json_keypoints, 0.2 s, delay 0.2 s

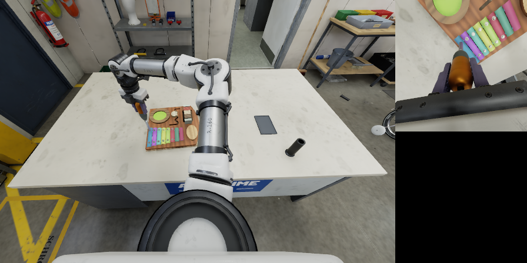R 759 272 193, 0 -1 -100, -34 -94 1, 34. Base. Head 0 52. Camera 245 0 683, 62 0 -79, 0 -100 0
{"arm": {"points": [758.2, 272.8, 313.2, 767.7, 297.2, 193.0, 749.4, 246.1, 193.5]}, "base": [0.0, 0.0, 0.000], "head": [-0.001, 0.907]}

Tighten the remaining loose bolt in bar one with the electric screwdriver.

{"arm": {"points": [758.1, 271.6, 309.0, 761.7, 280.2, 188.9, 755.0, 261.3, 189.1]}, "base": [0.1, -0.2, 0.000], "head": [-0.002, 0.907]}
